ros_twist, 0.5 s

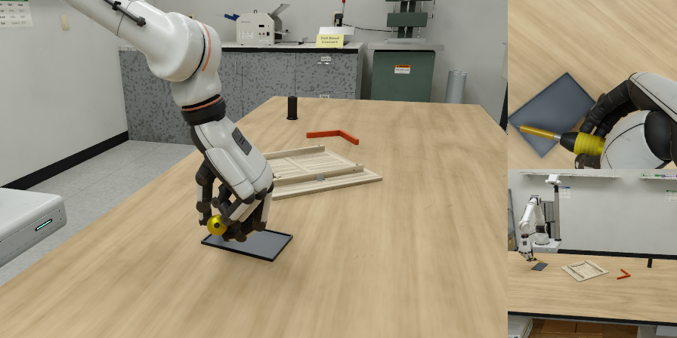R 610 62 836, -39 7 -92, 92 12 -38, 25, tips 21 44 176, 34 91 178, 9 89 178, -15 61 79, -31 59 72. Base. Camera 858 -542 1167, -28 90 -34, 96 29 -1

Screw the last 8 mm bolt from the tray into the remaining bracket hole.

twist: {linear: {x: 0.008, y: 0.029, z: 0.006}, angular: {x: 0.11, y: 0.07, z: -0.25}}
gripper: {position: 0.009}
thumb: {thumb_x: 0.004, thumb_y: 0.021, thumb_z: -0.010}
index: {index_x: -0.001, index_y: -0.010, index_z: -0.004}
middle: {middle_x: 0.000, middle_y: -0.010, middle_z: -0.006}
ring: {ring_x: 0.000, ring_y: 0.000, ring_z: 0.000}
little: {little_x: 0.000, little_y: 0.000, little_z: 0.000}
cmd_vel: {linear: {x: 0.000, y: 0.000}, angular: {z: 0.000}}
